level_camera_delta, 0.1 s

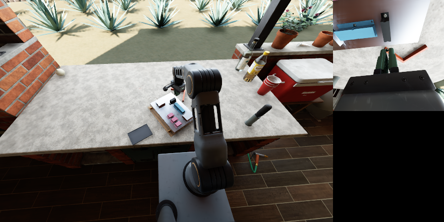R 81 597 599, 3 100 3, -64 0 77, 6. Base. Head -4 54. Camera 716, 0 81 59, 100 0 0

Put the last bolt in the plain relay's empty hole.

R507531505496506505494 B500500500 E499500
